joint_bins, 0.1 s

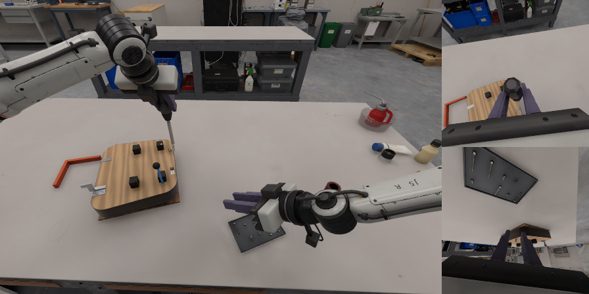R joints 99 38 -136 119 -11 -22 -65, 468 -21 116, 46 66 -59, -73 66 17, 30. L joints 90 34 -77 87 60 -80 52, 665 179 296, 60 0 -80, 1 -100 0, 31. Torso joints 366. Base. Camera 155 2 584, 75 2 -66, 3 -100 0

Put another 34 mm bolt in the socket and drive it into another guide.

141 113 118 126 148 133 131 59 127 127 130 113 130 134 114 42 128 128 128 128
